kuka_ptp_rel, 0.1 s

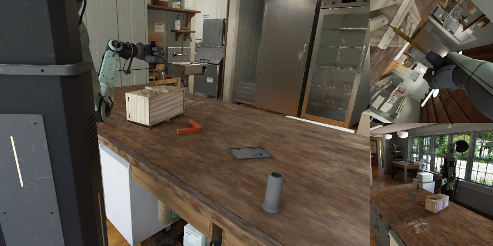R joints 3 21 112 -62 -67 -50, 640 -265 342, -9 -100 -3, 100 -9 -4, 0, tips 44 76 123, 27 49 78, 7 49 77, -13 45 71. Torso joints 582. Base. Camera -622 -312 425, 95 -3 -32, -3 -100 2

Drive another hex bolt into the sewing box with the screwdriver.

; hold
